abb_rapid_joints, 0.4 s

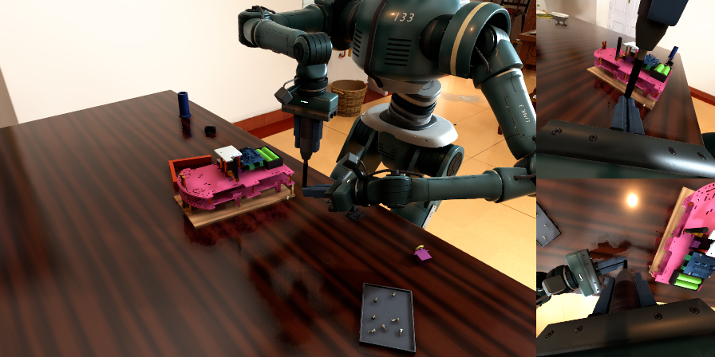R joints 92 1 -88 80 -89 92 59, 437 78 220, 1 0 -100, 34 -94 0, 31. L joints 16 47 -40 106 -72 35 -68, 436 90 101, 32 -89 -32, -94 -34 0, 2. Torso joints 390. Base. Camera 1031 685 634, -53 -67 -51, -78 62 0
T_ROB_R: MoveAbsJ [91.8,0.7,-88.0,79.9,-89.0,92.2,59.3], vmax, fine, tool0;
T_ROB_R: g_MoveTo 31.4;
T_ROB_L: MoveAbsJ [15.8,47.3,-39.7,105.7,-72.2,34.9,-67.9], vmax, fine, tool0;
T_ROB_L: g_MoveTo 1.6;
Set_torso [390.3];
Set_base [0.0,0.0,0.0];

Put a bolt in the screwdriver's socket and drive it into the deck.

T_ROB_R: MoveAbsJ [91.4,0.6,-88.2,79.8,-89.2,91.7,59.2], vmax, fine, tool0;
T_ROB_R: g_MoveTo 0.2;
T_ROB_L: MoveAbsJ [15.6,47.3,-39.4,105.7,-71.7,35.0,-68.5], vmax, fine, tool0;
T_ROB_L: g_MoveTo 0.5;
Set_base [-0.1,-0.2,0.0];
